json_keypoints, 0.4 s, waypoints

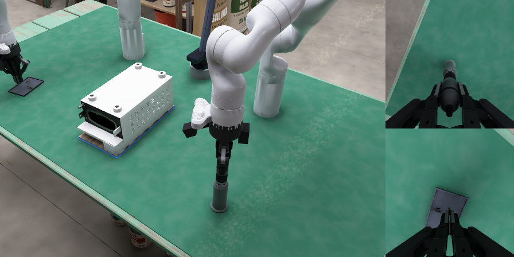R 517 -492 56, 0 0 -100, 53 -85 0, 2. L 524 432 173, 0 0 -100, -86 -50 1, 29. Camera 1078 749 826, -61 -45 -65, -60 80 1
{"right": {"points": [516.7, -492.0, 176.4, 510.8, -482.7, 56.5, 522.2, -500.9, 56.4]}, "left": {"points": [524.4, 432.9, 293.3, 502.5, 420.1, 173.5, 545.3, 444.9, 173.2]}}

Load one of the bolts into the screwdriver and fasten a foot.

{"right": {"points": [514.2, -491.5, 197.9, 508.6, -474.8, 78.8, 520.2, -491.1, 77.7]}, "left": {"points": [524.0, 432.7, 313.7, 515.0, 427.4, 193.7, 532.3, 437.4, 193.7]}}
